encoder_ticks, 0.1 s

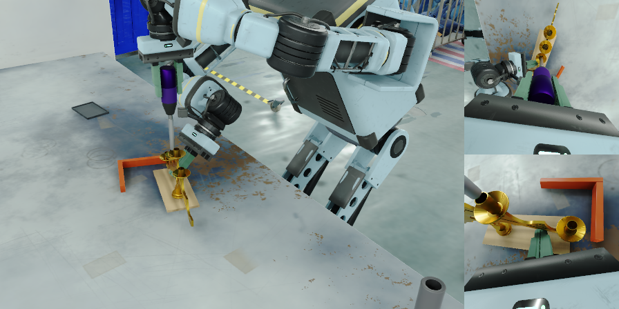R joints 84 14 -83 108 9 -93 83, 518 6 781, 72 2 -69, 3 -100 -1, 0. L joints 132 14 -83 79 99 -103 -33, 541 44 1024, 0 2 -100, 99 -17 -1, 36. Torso joints 362. Base. Camera 1000 1012 1442, -48 -73 -48, -84 54 1
3002,2210,1103,3279,2153,985,2994,0,3551,2205,1104,2942,3172,872,1670,36,362,0,0,2048

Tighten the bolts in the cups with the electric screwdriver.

2998,2211,1101,3267,2161,994,2991,5,3552,2202,1104,2934,3172,870,1666,0,362,0,0,2048
